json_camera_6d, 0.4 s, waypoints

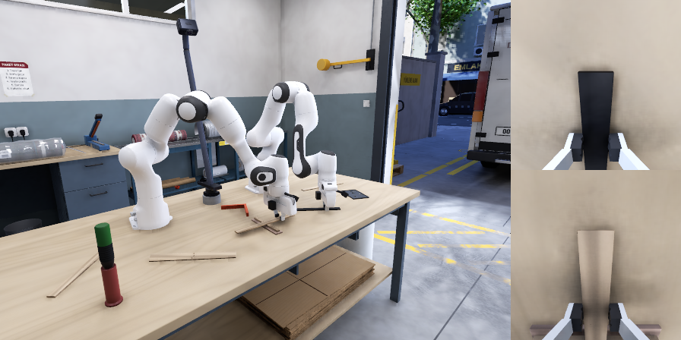R 111 212 1352, 4 97 24, 55 18 -81, 26. L 358 188 1496, 2 97 24, 0 24 -97, 25. Camera 1316, -3 -97 -23
{"right": {"position": [0.111, 0.212, 1.352], "rotation": [0.831, -0.161, 0.532, 0.555, 0.177, -0.813], "gripper": 0.026}, "left": {"position": [0.358, 0.188, 1.496], "rotation": [1.000, -0.023, -0.010, -0.004, 0.238, -0.971], "gripper": 0.025}}

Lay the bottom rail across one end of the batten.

{"right": {"position": [0.111, 0.212, 1.352], "rotation": [0.831, -0.161, 0.532, 0.555, 0.176, -0.813], "gripper": 0.041}, "left": {"position": [0.358, 0.188, 1.496], "rotation": [1.000, -0.023, -0.010, -0.004, 0.237, -0.971], "gripper": 0.000}}
